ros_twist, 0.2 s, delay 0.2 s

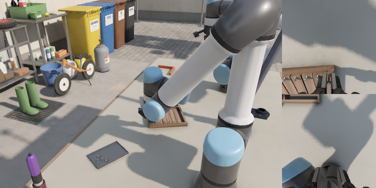R 220 -330 1023, -1 0 -100, 45 -89 0, 30. L 388 162 820, 11 -28 -95, 93 36 0, 6. Camera 72 1046 1454, 34 -82 -47, -93 -38 -2

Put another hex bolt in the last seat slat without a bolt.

right_twist: {linear: {x: 0.000, y: 0.000, z: 0.000}, angular: {x: 0.00, y: 0.00, z: 0.00}}
right_gripper: {position: 0.030}
left_twist: {linear: {x: 0.001, y: 0.002, z: -0.019}, angular: {x: 0.00, y: 0.00, z: 0.00}}
left_gripper: {position: 0.000}
